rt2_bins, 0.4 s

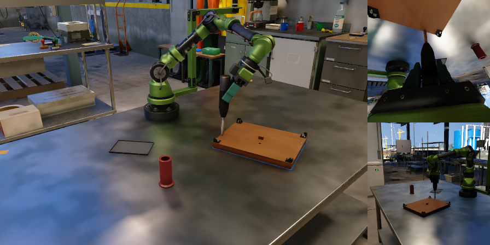R 381 30 187, -36 -42 -83, 75 -66 0, 40. Camera 1079 -730 534, -71 57 -40, 63 78 -2

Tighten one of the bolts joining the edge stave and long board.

0 128 127 128 128 128 128 173
